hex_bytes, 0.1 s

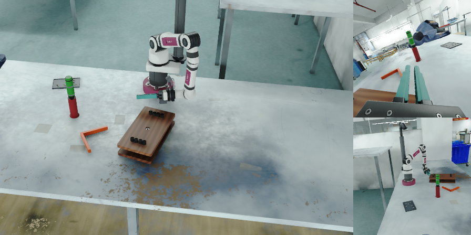R -141 1070 1522, -99 7 -8, -4 44 90, 10. Camera 1191, 2 62 79, 100 -4 0

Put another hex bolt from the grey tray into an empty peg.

84C86A8D16FA87A8FCDFC
